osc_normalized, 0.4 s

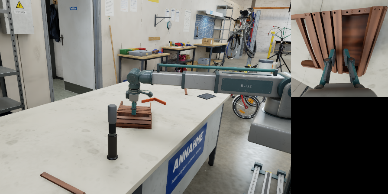R 773 198 65, 13 -20 -97, -52 82 -23, 24. Base. Camera 78 1148 540, 52 -80 -31, -83 -56 4

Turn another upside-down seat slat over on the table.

[0.000, 0.000, 0.031, 0.000, 0.000, 0.000, 0.50, 0.000, 0.000, 0.000]
